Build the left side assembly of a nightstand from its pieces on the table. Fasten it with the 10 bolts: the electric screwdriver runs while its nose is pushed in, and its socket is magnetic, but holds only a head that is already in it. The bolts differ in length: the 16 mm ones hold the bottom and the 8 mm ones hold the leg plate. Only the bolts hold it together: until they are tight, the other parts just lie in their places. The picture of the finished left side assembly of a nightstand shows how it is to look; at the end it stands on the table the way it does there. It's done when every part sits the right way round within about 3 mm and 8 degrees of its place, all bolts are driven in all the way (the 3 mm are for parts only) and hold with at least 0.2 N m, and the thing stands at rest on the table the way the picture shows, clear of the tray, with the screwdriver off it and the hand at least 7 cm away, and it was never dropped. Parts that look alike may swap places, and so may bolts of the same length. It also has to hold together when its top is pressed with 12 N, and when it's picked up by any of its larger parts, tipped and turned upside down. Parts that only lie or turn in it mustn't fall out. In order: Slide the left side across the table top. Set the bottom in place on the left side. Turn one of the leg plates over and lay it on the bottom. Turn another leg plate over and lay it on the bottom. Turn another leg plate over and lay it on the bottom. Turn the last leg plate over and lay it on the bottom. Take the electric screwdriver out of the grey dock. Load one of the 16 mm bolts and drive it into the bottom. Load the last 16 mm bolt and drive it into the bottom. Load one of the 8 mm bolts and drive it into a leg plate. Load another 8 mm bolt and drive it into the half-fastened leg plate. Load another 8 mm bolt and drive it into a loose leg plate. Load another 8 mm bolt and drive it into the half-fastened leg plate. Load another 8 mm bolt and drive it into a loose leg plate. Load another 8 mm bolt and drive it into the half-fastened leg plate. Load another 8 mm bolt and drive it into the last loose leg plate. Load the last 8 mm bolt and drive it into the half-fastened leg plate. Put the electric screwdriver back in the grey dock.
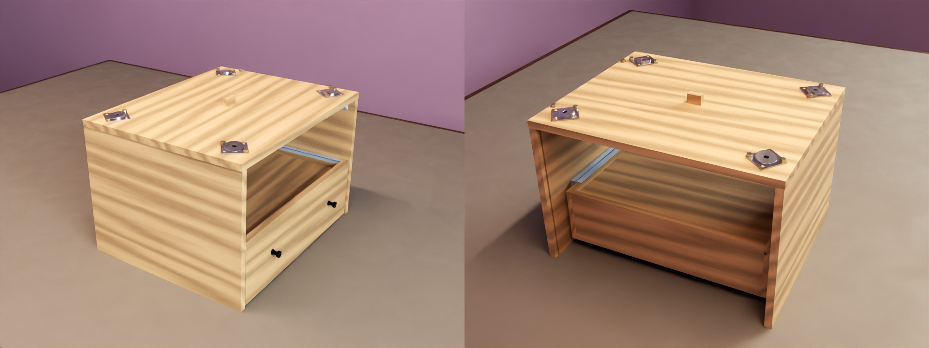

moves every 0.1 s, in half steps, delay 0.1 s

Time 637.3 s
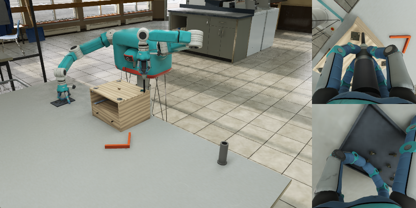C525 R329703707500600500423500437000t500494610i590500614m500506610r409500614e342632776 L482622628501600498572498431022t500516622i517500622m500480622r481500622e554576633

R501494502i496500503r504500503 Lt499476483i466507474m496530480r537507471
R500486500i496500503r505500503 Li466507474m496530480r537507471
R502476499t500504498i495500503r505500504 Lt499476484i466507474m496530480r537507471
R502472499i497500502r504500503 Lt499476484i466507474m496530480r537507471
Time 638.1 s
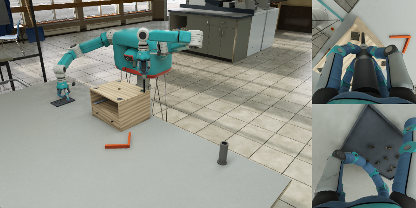C525 R329698708500600500422500437000t500495611i583500618m500506611r418500619e340629777 L482622628501600498572498431022t500516622i517500622m500480622r481500622e554576633

Ri499500500 Lt499476484i466507474m496530480r537507471
Rr500500499 Lt499476484i466507474m496530480r537507471
Rr502500501 Lt499476484i466507474m496530480r537507471
Ri497500501r504500502 Lt499476484i466507474m496530480r537507471
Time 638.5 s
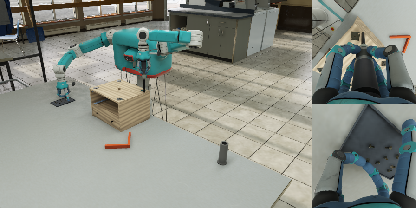C525 R329698708500600500422500437000t500495611i581500620m500506611r416500618e340629777 L482622628501600498572498431022t500516622i517500622m500480622r481500622e554576633

Ri496500502r505500503 Lt499476484i466507474m496530480r537507471
Ri495500502 Lt499476484i466507474m496530480r537507471
Ri496500502 Lt499476484i466507474m496530480r537507471
Lt499476484i466507474m496530480r537507471
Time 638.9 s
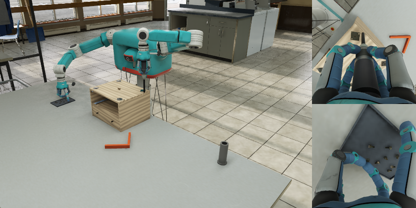C525 R329698707500600500422500437000t500495611i578500621m500506611r421500621e340629777 L482622628501600498572498431022t500516622i517500622m500480622r481500622e554576633

Lt499476484i466507474m496530480r537507471
Lt499476484i466507474m496530480r537507471
Lt499476484i466507474m496530480r537507471
Lt499476484i466507474m496530480r537507471
Lt499476484i466507474m496530480r537507471
Lt499476484i466507474m496530480r537507471
Lt499476484i466507474m496530480r537507471
Lt499476484i466507474m496530480r537507471
Lt499476484i466507474m496530480r537507471
Lt499476484i466507474m496530480r537507471
Lt499476484i466507474m496530480r537507471
Lt499476484i466507474m496530480r537507471
Lt499476484i466507474m496530480r537507472
Lt499476484i466507474m496530480r537507471
Lt499476484i466507474m496530480r537507471
Lt499476484i466507474m496530480r537507471
Lt499476484i466507474m496530480r537507471
Lt499476484i466507474m496530480r537507471
Lt499476484i466507474m496530480r537507471
Lt499476484i466507474m496530480r537507472
Lt499476484i466507474m496530480r537507472
Lt499476484i466507474m496530480r537507471
Lt499476484i466507474m496530480r537507471
Lt499476484i466507474m496530480r537507471
Lt499476484i466507474m496530480r537507471
Lt499476484i466507474m496530480r537507471
Lt499476483i466507474m496530479r537507471
Lt499476483i466507474m496530479r537507471
Lt499476484i466507474m496530480r537507471
Lt499476484i466507474m496530480r537507471
Lt499476484i466507474m496530480r537507471
Lt499476484i466507474m496530480r537507472
Lt499476484i466507474m496530480r537507472
Lt499476484i466507474m496530480r537507471
Lt499476484i466507474m496530480r537507471
R502496499m500493495e493476493 Lt499476484i466507474m496530480r537507471
Re488456489 Lt499476484i466507474m496530480r537507471
Re488452486 Lt499476484i466507474m496530480r537507472
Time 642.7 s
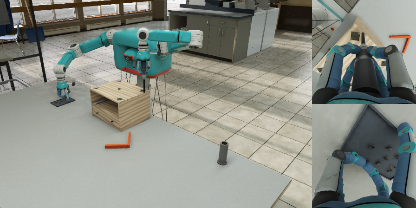C525 R329698707500600500422500437000t500495611i575500622m500506611r422500621e340627777 L482622628501600498572498431022t500516622i517500622m500480622r481500622e554576633

R500496500e491456487 Lt499476484i466507474m496530480r537507472
Re495456484 Lt499476484i466507474m496530480r537507471
Re496456483 Lt499476484i466507474m496530480r537507471
Re499458479 Lt499476484i466507474m496530480r537507471
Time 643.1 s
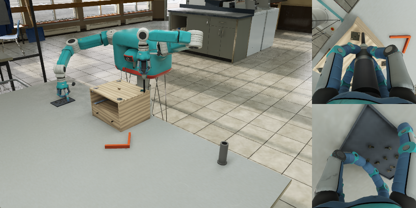C525 R329698707500600500422500437000t500495611i575500622m500506611r422500621e338617774 L482622628501600498572498431022t500516622i517500622m500480622r481500622e554576633

Re500460478 Lt499476484i466507474m496530480r537507471
Re502460477 Li466507474m496530480r537507472
Re505464478 Lt499476484i466507474m496530480r537507471
R500492500500510500500 L502506499t499476483i466507474m496530480r537507471e499508498
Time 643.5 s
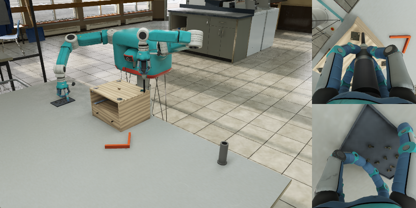C525 R329698707500600500422500437000t500495611i575500622m500506611r422500621e338608770 L482622628501600498572498431022t500516622i517500622m500480622r481500622e554576633

R502488499500522500500e501484494 L502502499t499475483i466507474m496530480r537507471
R504482502502544499500 L500498500t499475483i466507474m496530480r537507471e499508498
R502468496500566500500 L502494499t500476484i464500472m500535475r536500473
R506472501500582500500 L503486501
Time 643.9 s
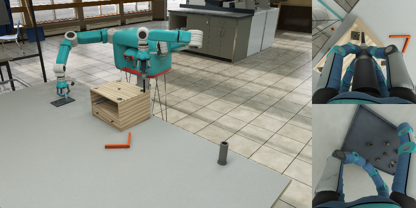C525 R329696707500600500415500447000t500495611i575500622m500506611r422500621e338603768 L482621628501600498572498431022t500516622i517500622m500480622r481500622e553576633

R506468498500594500500e502472499 L499474503
R509472499500598500500 L494460506498504501500t500476483r536500472e490490499
R509474499500600500500e502476496 L488454510498510501500
R511478502502600499500 L475456516500516500500e469496489
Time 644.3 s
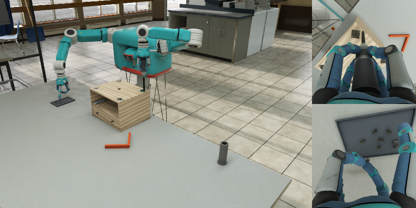C525 R330689706500600499402500518000t500495611i575500622m500506611r422500621e338598769 L481617628501600498572498430022t500516622i517500622m500480622r481500622e552575633

R509470496500600500500e504472495 L459452522501522502500
R514482503502600499500 L450466533503526501500
R511472495498600501500 L439466538502528503500
R516480499500600500500 L435480540502528503500
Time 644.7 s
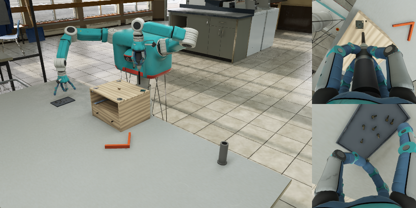C525 R332685706500600500440500580000t500495611i575500622m500506611r422500621e339594768 L473609632500600499560499420022t500516622i517500622m500480622r481500622e543573630

R517480496500602500500 L434486538502528503500
R517480496500602500500e508476490 L433492539502528503500
R518480498500600500500 L433494539501528504500e432492494
R518480498502600499500 L433496539501528504500
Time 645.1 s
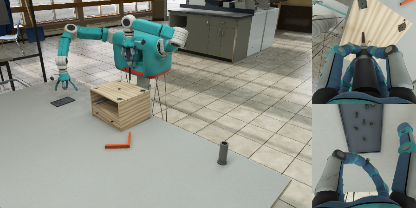C525 R336681705500600500512500599000t500495611i575500622m500506611r422500621e340589767 L458606641498600501542502409022t500516622i517500622m500480622r481500622e528572627

R519480497500600500500 L434496541501526504500
R521486499500600500500t500503498 L434502541501528504500
R521484496500600500500 L433502539501528504500
R521484496500600500500 L434504541501528504500
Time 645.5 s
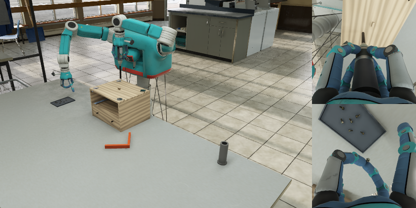C525 R339679705500600500570500571000t500495611i575500622m500506611r422500621e341584765 L445607648496600502525503403022t500516622i517500622m500480622r481500622e513571627

R521486496500600500500 L435506540501528504500
R521488496500600500500 L435508540501528504500
R520488494500602500500 L433510539501528504500
R521488496502600499500e517474479 L433512539499526506500
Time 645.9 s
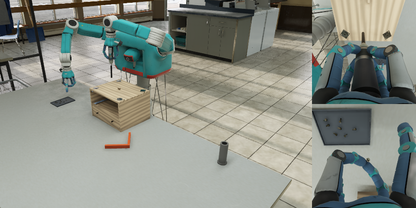C525 R344676703500600500600500495000t500495611i575500622m500506611r422500621e343579762 L428609657493600504500504400022t500516622i517500622m500480622r481500622e497572629

R523488495501598497500 L433514539499526506500
R524488494501592497500 L435514540499528506500
R524488494500584493500 L437516539501528504500
R526488495502568484500 L437520539499528506500
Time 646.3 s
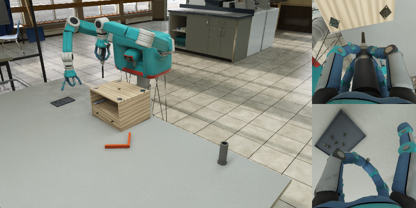C525 R349674702501600500571499430000t500495611i575500622m500506611r422500621e347574758 L413613666491599505480503402022t500516622i517500622m500480622r481500622e483575634

R526490492503554479500 L437524539499528506500
R526492492504540473500 L440528537499526506500
R526492492505528468500 L445532533499522506500
R524492494504522466500e489528505 L454534528498518504500
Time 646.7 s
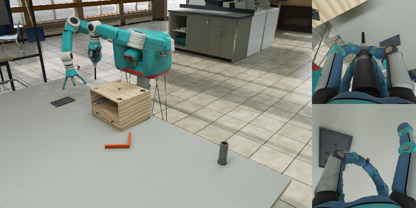C525 R354672700516599499535494406000t500495611i575500622m500506611r422500621e346575758 L399619674489599507459502409022t500516622i517500622m500480622r481500622e470579641

R522494493504518466500 L463534524499514503500
R520494494503516465500 L477526515499508503500
R520494494502516463500 L487516509
R523496495499516465500 L496506505500502500500
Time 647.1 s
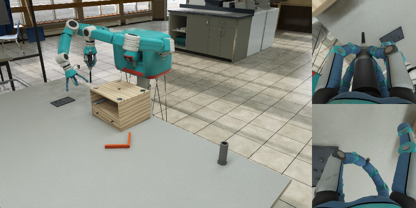C525 R360671698541591498518490402000t500495611i575500622m500506611r422500621e344582760 L391627678488599507450500413022t500516622i517500622m500480622r481500622e463583646

R523498495497516466500
R522498493495516467500
R520498494495518467500
R520498494493518467500
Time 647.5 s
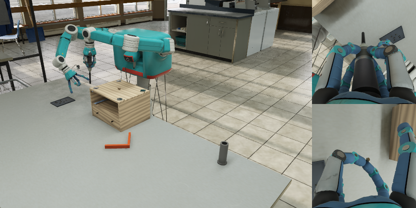C525 R365671696562578491503486401000t500495611i575500622m500505611r422500621e341591763 L390628679488599508449501414022t500516622i517500622m500480622r481500622e462584647

R522498493493518467500
R522498493491518468500t500503497
R522498493489518469500 L501496502
R522500493490520471500
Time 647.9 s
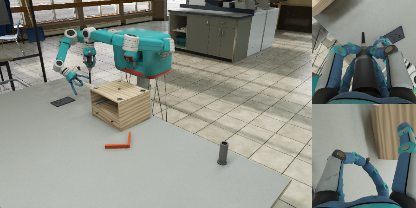C525 R369670694576562479487483402000t500495611i575500622m500505611r422500621e338600767 L390628679488599508449501414022t500516622i517500622m500480622r481500622e463584647

R520500494489520472500m500494495
R520500494487522473500
R518500495488526474500 Li464501472r536501472
R520500494487526477500 Li464501472r536501472
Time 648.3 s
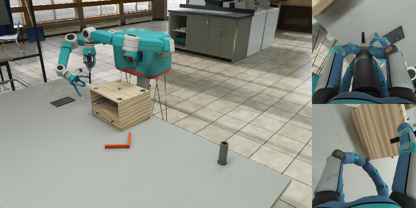C525 R374670692583539461466479408000t500494611i575500622m500505610r422500621e337610773 L390628679488599508449501414022t500516622i517500622m500480622r481500622e462584647

R523500492486526478500 Li464501472r536501472
R529502486487524480500 Li464501472r536501472
R533502481488520482500 Li464501472r536501472
R537502476491514487500 Li464501472r536501472
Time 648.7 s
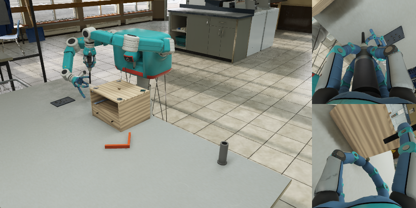C525 R378671690580523444448478417000t500494611i575500622m500505610r422500621e337619780 L390628679488599508449501414022t500516622i517500622m500480622r481500622e462584647

R537502476495510492500 Li464501472m499534475r536501472
R528500481 Li464501472m499534475r536501472
R517500489 Li464501472m499534475r536501472
R508498495 Li464501472m499534475r536501472
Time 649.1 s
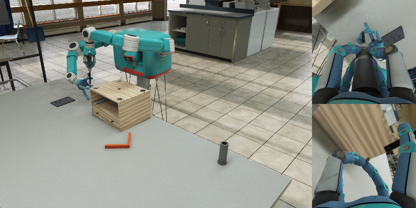C525 R385672684575513435438479424000t500494611i575500622m500505610r422500621e339626780 L390628679488599508449501414022t500516622i517500622m500480622r481500622e462584647

Li464501472m499534475r536501472
Li464501472m499534475r536501472
Li464501472m499534475r536501472
Li464501472m499534475r536501472
Li464501472m499534475r536501472
Li464501472m499534475r536501472
Li464501472m499534475r536501472
R501498502m500495496 Li464501472m499534475r536501472
Li464501472m499534475r536501472
Li464501472m499534475r536501472
Li464501472m499534475r536501472
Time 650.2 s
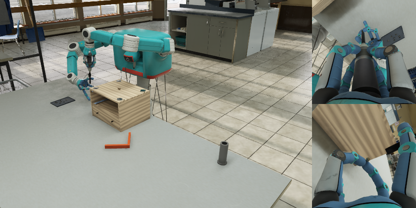C525 R386672683575513435438479424000t500494611i575500622m500505610r422500621e339627779 L390628679488599508449501414022t500516622i517500622m500480622r481500622e462584647

Rt500504497 Li464501472m499534475r536501472
Li464501472m499534475r536501472
Li464501472m499534475r536501472
Li464501472m499534475r536501472
Li464501472m499534475r536501472
Li464501472m499534475r536501472
Li464501472m499534475r536501472
Li464501472m499534475r536501472
Li464501472m499534475r536501472
Li464501472m499534475r536501472
Li464501472m499534475r536501472
Li464501472m499534475r536501472
Li464501472m499534475r536501472
Li464501472m499534475r536501472
Li464501472m499534475r536501472
Li464501472m499534475r536501472
Li464501472m499534475r536501472
Li464501472m499534475r536501472
Li464501472m499534475r536501472
Li464501472m499534475r536501472
Li464501472m499534475r536501472
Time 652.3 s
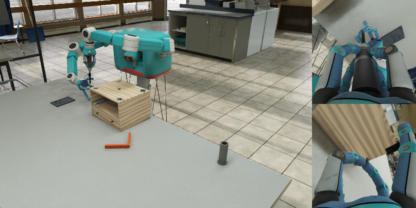C525 R386672683575513435438479424000t500494611i575500622m500505610r422500621e339627779 L390628679488599508449501414022t500516622i517500622m500480622r481500622e462584647

Li464501472m499534475r536501472
Li464501472m499534475r536501472
Li464501472m499534475r536501472
Li464501472m499534475r536501472
Li464501472m499534475r536501472
Li464501472m499534475r536501472
Li464501472m499534475r536501472
Li464501472m499534475r536501472
R501490502 Li464501472m499534475r536501472
R502482499 Li464501472m499534475r536501472
R502474496 Li464501472m499534475r536501472
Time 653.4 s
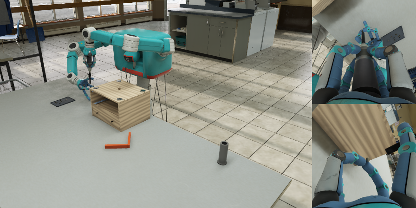C525 R386671683575513435438479424000t500494611i575500622m500505610r422500621e339626779 L390628679488599508449501414022t500516622i517500622m500480622r481500622e462584647

R504470495 Li464501472m499534475r536501472
R503472498 Li464501472m499534475r536501472
R503482501 Li464501472m499534475r536501472
R503490501 Li464501472m499534475r536501472
